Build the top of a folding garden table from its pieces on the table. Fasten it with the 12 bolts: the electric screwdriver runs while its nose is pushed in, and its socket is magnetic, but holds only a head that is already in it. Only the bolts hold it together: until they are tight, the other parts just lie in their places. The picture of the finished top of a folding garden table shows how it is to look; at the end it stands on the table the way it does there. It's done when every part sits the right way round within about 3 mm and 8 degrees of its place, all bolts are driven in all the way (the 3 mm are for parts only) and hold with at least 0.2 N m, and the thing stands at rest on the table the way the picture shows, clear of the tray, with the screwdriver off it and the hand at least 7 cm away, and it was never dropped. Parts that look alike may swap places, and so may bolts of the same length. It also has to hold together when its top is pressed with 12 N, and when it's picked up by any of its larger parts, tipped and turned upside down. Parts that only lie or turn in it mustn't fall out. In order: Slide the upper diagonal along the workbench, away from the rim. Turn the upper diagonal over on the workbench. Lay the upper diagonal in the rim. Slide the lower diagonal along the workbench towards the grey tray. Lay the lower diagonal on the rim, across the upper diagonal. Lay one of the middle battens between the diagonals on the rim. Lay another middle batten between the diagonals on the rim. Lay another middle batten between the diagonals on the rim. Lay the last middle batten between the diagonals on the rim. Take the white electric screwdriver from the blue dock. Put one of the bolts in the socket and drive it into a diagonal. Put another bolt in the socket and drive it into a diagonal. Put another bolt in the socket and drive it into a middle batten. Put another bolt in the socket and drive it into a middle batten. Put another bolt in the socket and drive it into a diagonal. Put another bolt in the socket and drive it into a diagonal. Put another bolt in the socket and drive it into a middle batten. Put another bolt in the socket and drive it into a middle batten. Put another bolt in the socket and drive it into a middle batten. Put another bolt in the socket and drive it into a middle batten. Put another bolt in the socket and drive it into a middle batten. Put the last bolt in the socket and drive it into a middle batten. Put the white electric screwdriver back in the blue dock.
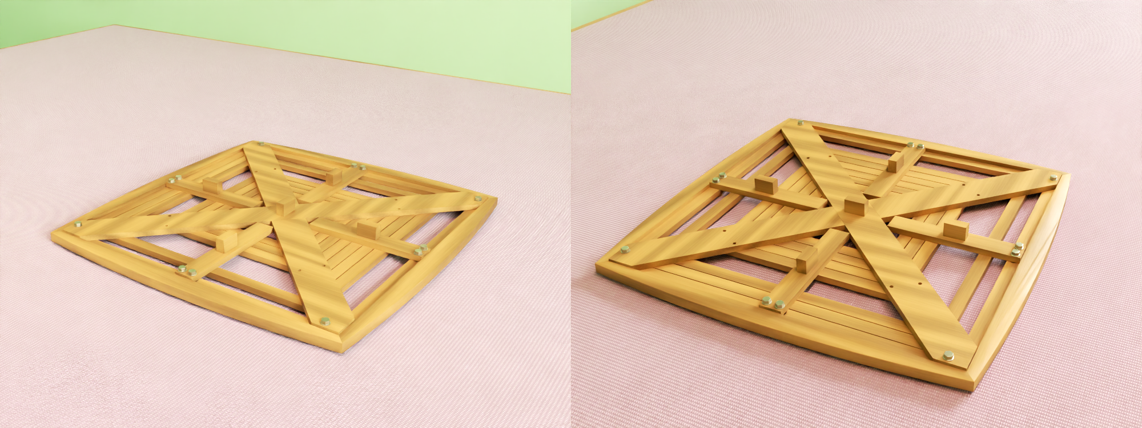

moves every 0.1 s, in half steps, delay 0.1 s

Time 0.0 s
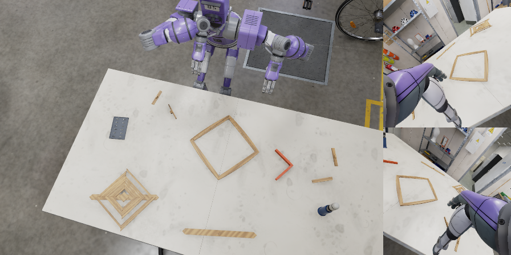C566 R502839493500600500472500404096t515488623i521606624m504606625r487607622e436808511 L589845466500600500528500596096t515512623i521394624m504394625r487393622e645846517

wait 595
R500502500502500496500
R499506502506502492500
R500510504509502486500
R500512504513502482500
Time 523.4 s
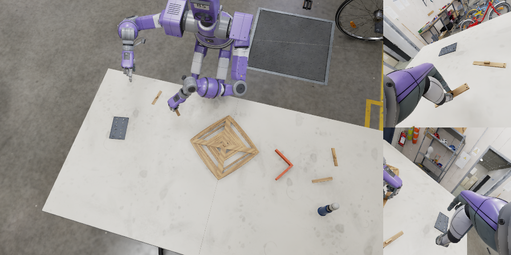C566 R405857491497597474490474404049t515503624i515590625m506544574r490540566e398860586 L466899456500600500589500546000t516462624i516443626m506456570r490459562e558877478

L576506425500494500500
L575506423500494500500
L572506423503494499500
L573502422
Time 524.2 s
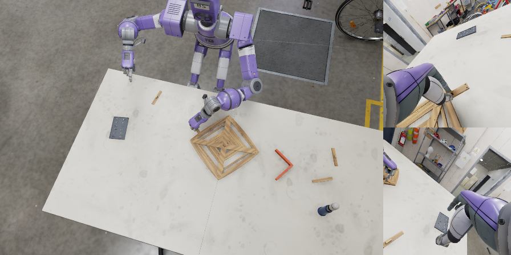C566 R405856491497596474490474404049t515503624i515590625m506544574r490540566e398860586 L496900425500600502586499552000t516462624i516443626m506456570r490459562e577871476

L569500424500494500500
L560502435
L545502453500496500500
L528504474
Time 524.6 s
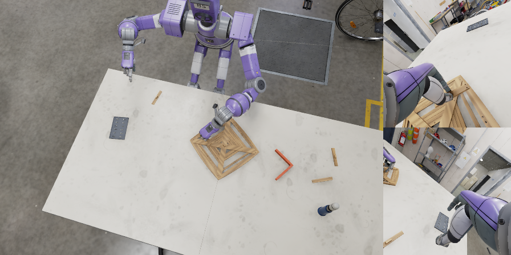C566 R405856491497597474490474404049t515503624i515590625m506544574r490540566e398860586 L510900410499600503584499554000t516462624i516443626m506456570r490459562e579868474

hold
hold
hold
L500500500
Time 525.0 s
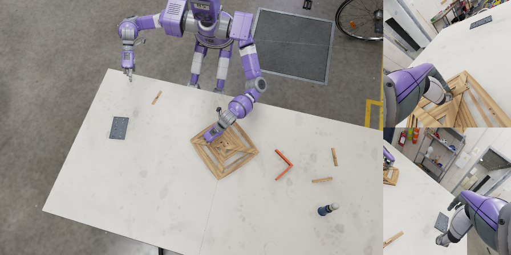C566 R405857491497597474490474404049t515503624i515590625m506544574r490540566e398860586 L512901408499600503583499555000t516462624i516443626m506456570r490459562e579867474

Lt501497499
B499501500
B490505500
B477511499
B467516498
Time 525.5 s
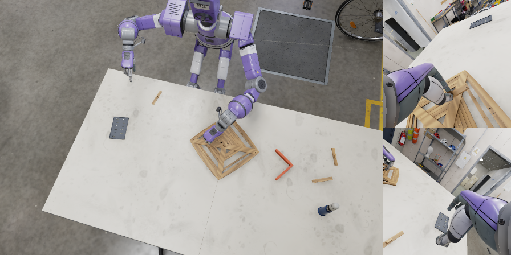C566 R405857492498597474490474404049t515503624i515590625m506544574r490540566e399860587 L513901409500600503583499555000t516463624i516443626m506456570r490459562e580867475

B467516498
B477512499
hold
hold
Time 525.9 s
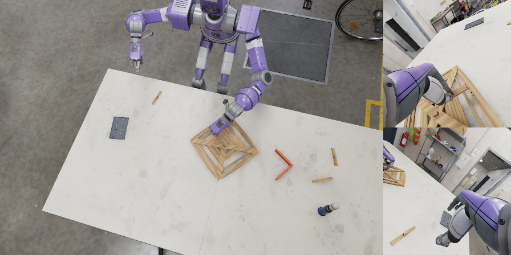C566 R416856504497596474490473404049t515503624i515590625m506544574r490540566e409860599 L522900420499600503584499555000t516463624i516443626m506456570r490459562e590867485

hold
hold
hold
hold
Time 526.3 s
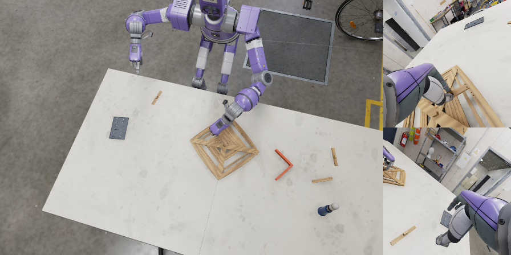C566 R414856503497597474490474404049t515503624i515590625m506544574r490540566e408860598 L521901419499600503584499555000t516463624i516443626m506456570r490459562e589867485

hold
hold
hold
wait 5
R508504493 L500502500
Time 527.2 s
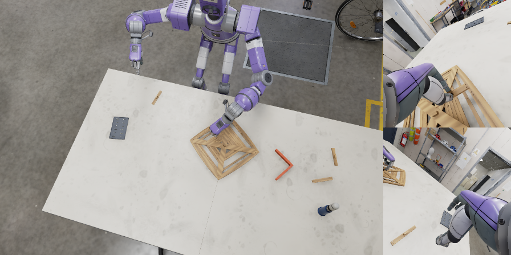C566 R414856503497597474490474404049t515503624i515590625m506544574r490540566e408860598 L521901419499600503584499555000t516463624i516443626m506456570r490459562e589867485

R524510478500498500500 L502506501
R542518458500494500500 L502512501
R558528439500492500500 L503516499
R561532438 L503514499
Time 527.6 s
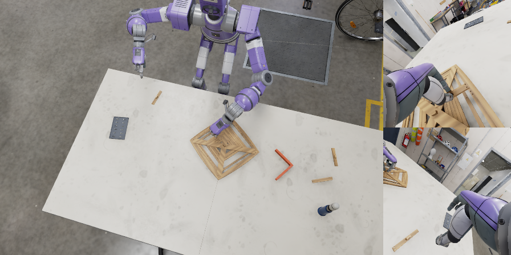C566 R422860495498597474493474404049t515503624i515590625m506544574r490540566e404852595 L522903419499600503584499555000t516463624i516443626m506456570r490459562e589868485

R549526453498496499500e476418475 L502510501i500504498
R536518466498496499500e486452473 L501508503
R530516470498496499500 L502508501t500496499
R532516464498496499500 L500506500
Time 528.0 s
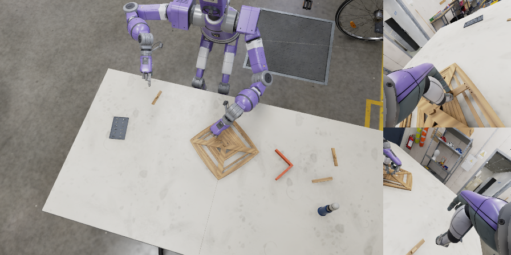C566 R431865487499597474495474404049t515503624i515590625m506544574r490540566e401842589 L522904420499600503584499555000t516463624i516444625m506456570r490459562e589869486

R550524451500494500500 L500510500
R568530437500492500500 L500510500
R576532428500492500500
R579534427500492500500
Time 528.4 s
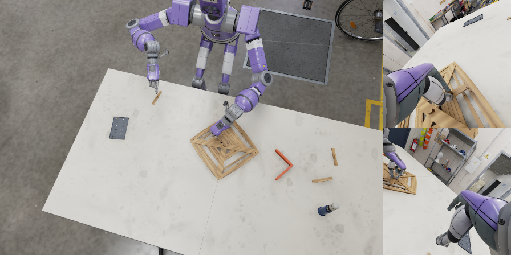C566 R443870474500597474500474403049t515503624i515590625m506544574r490540566e406861568 L522906420499600503584499555000t516463624i516444625m506456570r490459562e589870486

R576534430497492501500 L500500500
R573534435497492501500
R562530443
R545522457500496500500
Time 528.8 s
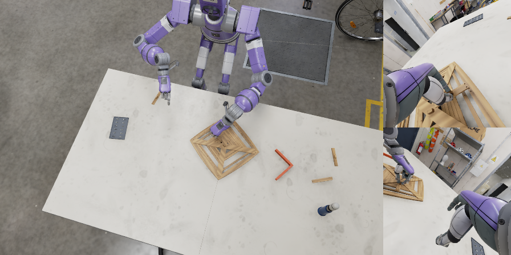C566 R457877462501597474505474404049t515503624i515590625m506544574r490540566e414869554 L522906420499600503584499555000t516463624i516444625m506456570r490459562e589870486

R525514476
R511504492
hold
hold
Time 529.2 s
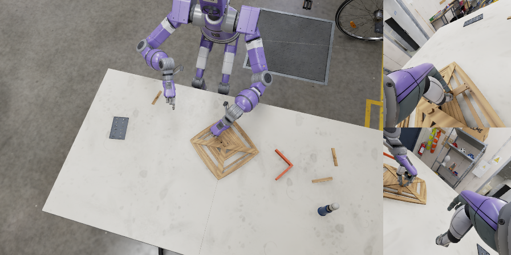C566 R462879458501597474506474404049t515503624i515590625m506544574r490540566e419872547 L522906420499600503584499555000t516463624i516444625m506456570r490459562e589870486

hold
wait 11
Lt500496499
hold
hold
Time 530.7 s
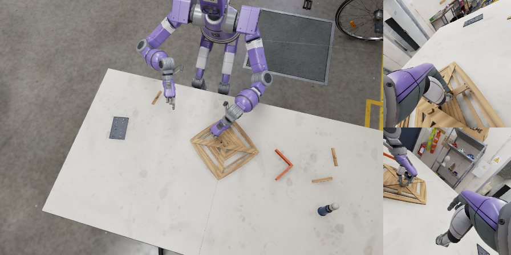C566 R461879458502597474506474404049t515503624i515590625m506544574r490540566e419872548 L522906420499600503584499555000t515463624i516444625m506456570r490459562e589870486

hold
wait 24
Li500503500
hold
hold
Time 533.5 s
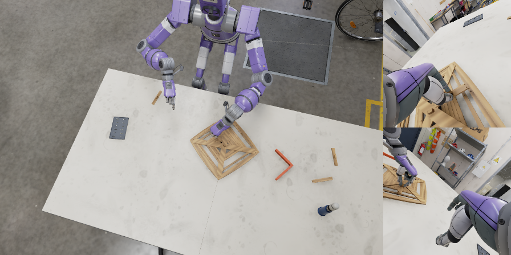C566 R461879458502597474506474404049t515503624i515590625m506544574r490540566e419872548 L522906420499600503584499555000t515463624i516443626m506456570r490459562e589870486

hold
Lt500497499
Li501503499
Lt500498499i501502499m500500501r500501501
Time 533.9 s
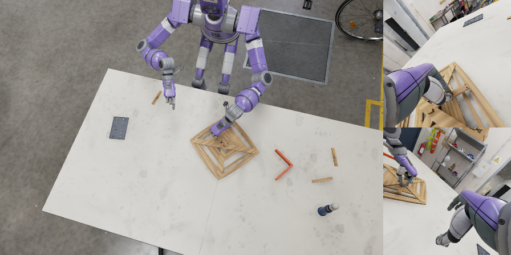C566 R461879458502597474506474404049t515503624i515590625m506544574r490540566e419872548 L522906420499600503584499555000t515463624i516443626m506456570r490459562e589870486

L502504501i500502499
L501508503t500497499i500503499
L501512503499498502500t500496499i500504499
L501512503r500500499
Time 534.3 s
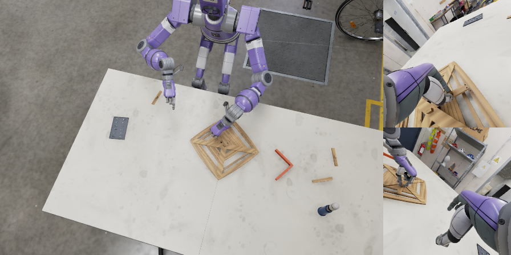C566 R461879458502597474506474404049t515503624i515590625m506544574r490540566e419872548 L522908420499600503583499555000t515463624i516443626m506456570r490460563e590870487

L503512504501498503500m500500499
L501510503
L500506500499500502500
L500502500
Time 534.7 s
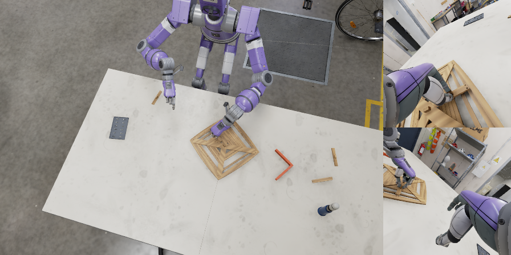C566 R461879458502597474506474404049t515503624i515590625m506544574r490540566e419872548 L522910420497600503583501556000t515463624i516443626m506456570r490460562e590872488

hold
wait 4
Lt501496499
hold
hold
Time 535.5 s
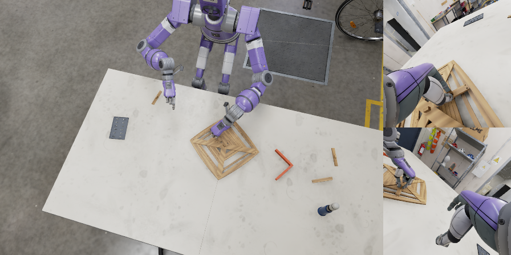C566 R461879458502597474506474404049t515503624i515590625m506544574r490540566e419872548 L523910420497600502583501556000t515463624i516443626m506456570r490460562e591872488

hold
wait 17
Lt500497499
Li501504498
hold
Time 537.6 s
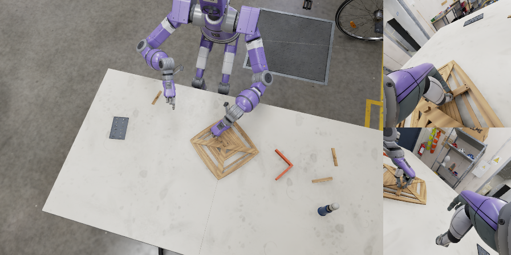C566 R461879458502597474506474404049t515503624i515590625m506544574r490540566e419872548 L523910420497600502583501556000t515463624i516444626m506456570r490460562e591872488

hold
Li500503499
hold
hold
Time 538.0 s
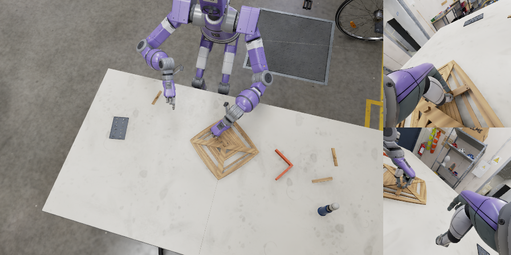C566 R461879458502597474506474404049t515503624i515590625m506544574r490540566e419872548 L523910420497600502583501556000t515463624i516444625m506456570r490460562e591872488

hold
Lt501496499
hold
hold
hold
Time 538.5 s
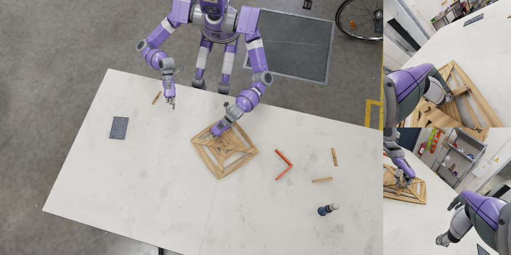C566 R461879458502597474506474404049t515503624i515590625m506544574r490540566e419872548 L523910420497600502583501556000t515463624i516443625m506456570r490460562e591872488

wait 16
Lt500496499
hold
hold
hold
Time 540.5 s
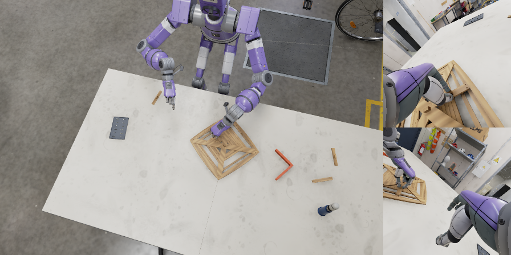C566 R461879458502597474506474404049t515503624i515590625m506544574r490540566e419872548 L523910420497600502583501556000t515463624i516443625m506456570r490460562e591872488

hold
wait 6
L502500501497498507500
L501502503490496517500
R500500500 L503506504490496515500
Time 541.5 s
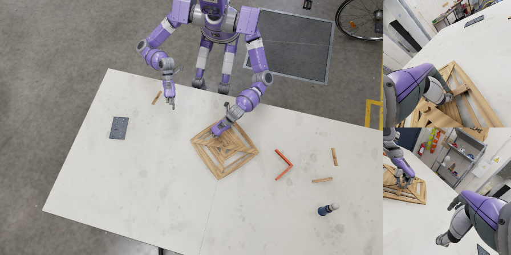C566 R461879458502597474506474404049t515503624i515590625m506544574r490540566e419872548 L522910420492600499582507557000t515463624i516443625m506456570r490460562e593874490

L501508503
L500508500t501496499
L500508500
L500506500
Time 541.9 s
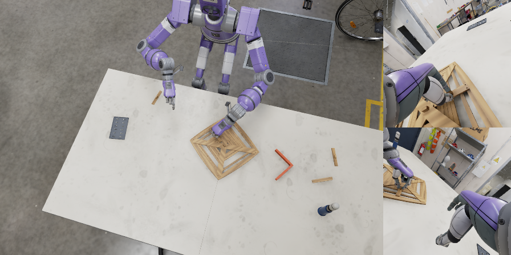C566 R461879458502597474506474404049t515503624i515590625m506544574r490540566e419872548 L523911421489599497581511557000t515463624i516443625m506456570r490460562e594875492

L500502500
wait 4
Lt500497499i500503499
Lt500499500i500501500
Lt500501500i500499500
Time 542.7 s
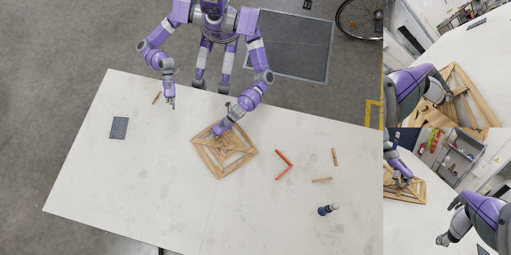C566 R461879458502597474506474404049t515503624i515590625m506544574r490540566e419872548 L523912421489599497581511557000t515463624i516443625m506456570r490460562e594875492

Lt500501500i500499500
Lt500502500i500498500
Lt500503500i499497500
Lt500506500i499494500m500500501r500500501
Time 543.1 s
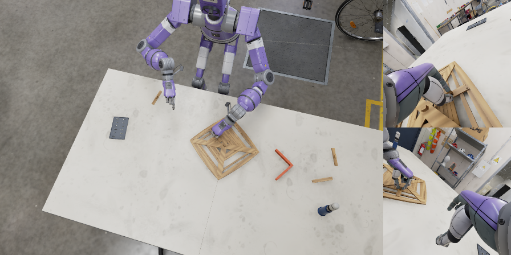C566 R461879458502597474506474404049t515503624i515590625m506544574r490540566e419872548 L523912421489599497581511557002t515465624i516441625m506456570r490460562e594875492

Lt500506500i499494500m500500503r500500502
Lt500505500m500500502r500500503
Lm500500502r500500503
Li500499500m500500502
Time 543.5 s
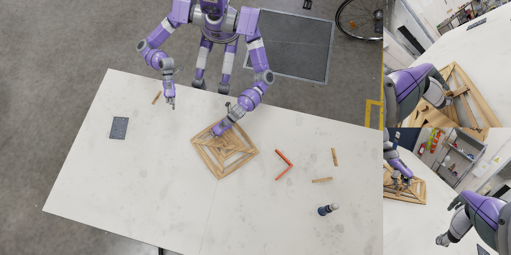C566 R461879458502597474506474404049t515503624i515590625m506544574r490540566e419872548 L523912421489599497581511557010t515471624i515435625m506456572r490460565e594875492

hold
L500498500
L500490500m500500501
L500478500
L498468499
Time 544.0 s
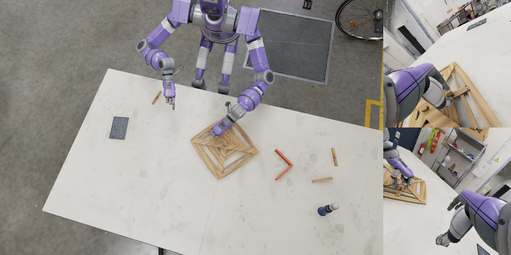C566 R461879458502597474506474404049t515503624i515590625m506544574r490540566e419872548 L523910421489599497581511557011t515472624i515435625m506456574r490460566e594875491

L498466499
L498478499
hold
L500498500
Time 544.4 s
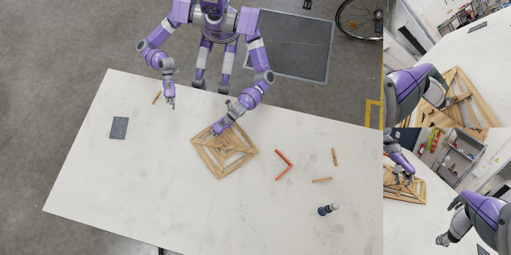C566 R461879458502597474506474404049t515503624i515590625m506544574r490540566e419872548 L522905421489599497581511557011t515472624i515435625m506456574r490460566e594873490

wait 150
R500494500 L496494503500502500500
R501482498 L491480509500504500500
R503468499 L476476531500512500500
R502458501 L457488557499522497500
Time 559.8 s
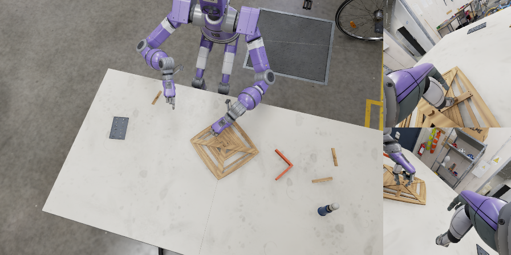C566 R461876457501597474506474404049t515503624i515590625m506544574r490540566e419871546 L521902422489599497583511555011t515472624i515435625m506456574r490460566e594872490

R500448500 L442498579500530496500
R498438499 L434498588502536496500
R498432499e496462471 L434494588502536496500
R499432497 L434496588500536496500
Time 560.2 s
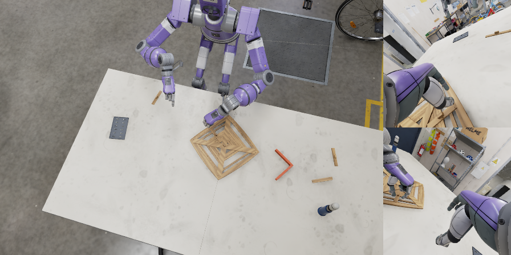C566 R461865457502597474506474404049t515503624i515590625m506544574r490540566e418865541 L509901438491600499593509536011t515472624i515435625m506456574r490460566e591874490

R499432497 L433496590500536496500
R500432500 L430500591502536496500
R499430502 L429498588501534498500
R499432502 L433500585499534497500
